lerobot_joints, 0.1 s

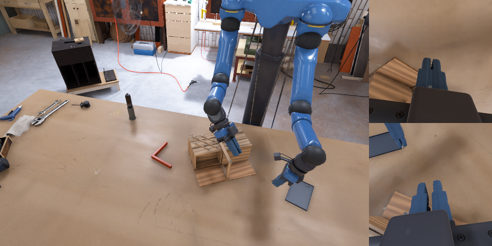R joints -21 50 58 38 -78 -60, 695 168 212, 19 72 -67, 98 -16 11, 10. L joints 21 46 57 20 -105 74, 664 359 109, 9 -32 -94, 100 2 9, 2. Torso joints 604. Base. Camera 1336 359 948, -60 -44 -67, -58 81 -1
{"right_j1.pos": -21.4, "right_j2.pos": 49.6, "right_j3.pos": 58.1, "right_j4.pos": 37.8, "right_j5.pos": -77.6, "right_j6.pos": -60.2, "right_grip.pos": 11, "left_j1.pos": 21.0, "left_j2.pos": 46.2, "left_j3.pos": 57.0, "left_j4.pos": 20.4, "left_j5.pos": -104.8, "left_j6.pos": 74.0, "left_grip.pos": 2, "t1.pos": 604.5, "forward.pos": 0.0, "left.pos": 0.0, "turn_left.pos": 0.0}

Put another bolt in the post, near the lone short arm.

{"right_j1.pos": -20.4, "right_j2.pos": 49.5, "right_j3.pos": 57.5, "right_j4.pos": 46.1, "right_j5.pos": -75.1, "right_j6.pos": -68.5, "right_grip.pos": 11, "left_j1.pos": 19.8, "left_j2.pos": 47.6, "left_j3.pos": 56.8, "left_j4.pos": 29.3, "left_j5.pos": -105.8, "left_j6.pos": 75.8, "left_grip.pos": 0, "t1.pos": 604.5, "forward.pos": 0.0, "left.pos": 0.0, "turn_left.pos": 0.0}
